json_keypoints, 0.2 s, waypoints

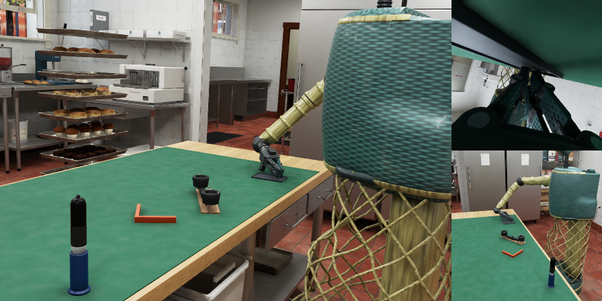R 575 -348 33, -79 48 -37, -52 -85 0, 6. Base. Camera -456 1397 523, 60 -78 -20, -78 -62 5
{"arm": {"points": [669.5, -406.7, 78.0, 581.3, -337.4, 33.4, 567.7, -359.5, 33.4]}, "base": [0.0, 0.0, 0.000]}

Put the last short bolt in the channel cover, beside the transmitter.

{"arm": {"points": [669.6, -406.2, 79.5, 579.8, -339.5, 34.9, 569.3, -356.6, 34.9]}}
